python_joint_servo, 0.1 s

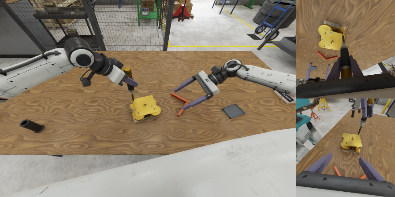R joints 55 72 -72 91 -48 66 -90, 425 -256 129, 0 77 -64, 100 0 0, 110. L joints 79 31 -79 103 75 -62 11, 516 -17 214, 29 -50 -81, 86 50 0, 32. Torso joints 378. Base. Head -12 54. Camera 142 -15 577, 58 -12 -81, -21 -98 0
right.servo_j([0.956, 1.253, -1.264, 1.590, -0.842, 1.143, -1.577])
right.gripper.move(0.110)
left.servo_j([1.371, 0.549, -1.378, 1.796, 1.308, -1.084, 0.199])
left.gripper.move(0.032)
torso.move(0.378)
base.move(0.000, 0.000, 0.000)
head.move(-0.208, 0.941)

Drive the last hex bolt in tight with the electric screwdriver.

left.servo_j([1.369, 0.554, -1.379, 1.802, 1.306, -1.084, 0.199])
left.gripper.move(0.022)
